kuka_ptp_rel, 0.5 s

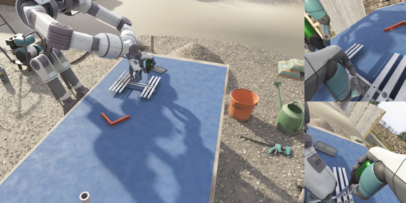R joints 113 39 -114 99 76 -20 13, 756 -18 164, 12 14 -98, 56 81 18, 21, tips 22 35 153, 34 77 154, 9 76 154. L joints 70 39 -75 108 33 -49 50, 654 -25 45, 1 -21 -98, -87 48 -11, 0, tips 24 -44 133, 27 -72 135, 9 -54 93. Torso joints 492. Base. Camera 1231 -1426 968, -24 77 -59, 95 31 2

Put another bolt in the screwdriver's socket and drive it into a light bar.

R: PTP_REL {A1 -0.04, A2 0.19, A3 -0.05, A4 -0.13, A5 0.46, A6 0.34, A7 -0.62}
R: GRIP(6.1)
R: SET_index({index_x -0.7, index_y -1.2, index_z -0.2})
